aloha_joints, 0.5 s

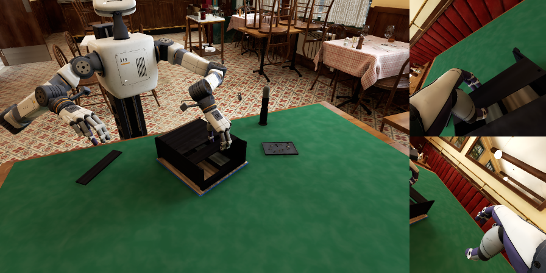R joints 16 67 1 121 59 -52 19, 558 -340 1021, 48 13 -87, 84 22 50, 69, tips 15 5 124, 24 89 125, 6 89 125, -10 40 66, -21 39 59. L joints 75 17 -73 76 41 -79 58, 692 51 885, 0 1 -100, -100 -5 0, 48, tips 15 -14 124, 24 -76 125, 6 -77 125, -10 -43 56, -22 -42 51. Torso joints 620. Base. Camera 1276 -469 1441, -66 51 -55, 63 77 -4
[1.303, 0.304, -1.266, 1.333, 0.710, -1.382, 1.021, 0.50, 0.015, -0.014, 0.124, 0.024, -0.076, 0.125, 0.006, -0.077, 0.125, -0.010, -0.043, 0.056, -0.022, -0.042, 0.051, 0.280, 1.165, 0.023, 2.119, 1.030, -0.912, 0.339, 0.72, 0.015, 0.005, 0.124, 0.024, 0.089, 0.125, 0.006, 0.089, 0.125, -0.010, 0.040, 0.066, -0.021, 0.039, 0.059, 0.620, 0.000, 0.000, 0.000]

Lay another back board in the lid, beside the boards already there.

[1.296, 0.307, -1.261, 1.335, 0.709, -1.370, 1.028, 0.34, 0.017, -0.031, 0.122, 0.023, -0.069, 0.125, 0.006, -0.069, 0.123, -0.011, -0.042, 0.056, -0.021, -0.042, 0.051, 0.278, 1.166, 0.025, 2.118, 1.032, -0.911, 0.338, 0.72, 0.015, 0.005, 0.124, 0.024, 0.089, 0.125, 0.006, 0.089, 0.125, -0.010, 0.040, 0.066, -0.021, 0.039, 0.059, 0.620, 0.000, 0.000, 0.000]
